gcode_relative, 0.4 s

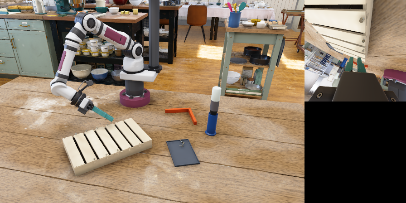R 325 -10 840, -18 77 -61, -81 -47 -36, 12. Camera 1113 360 1376, -86 -20 -47, -23 97 0

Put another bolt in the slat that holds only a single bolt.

G91 G1 X1.5 Y26.2 Z7.2 A-10.4 B-16.7 C22.8 S12.2
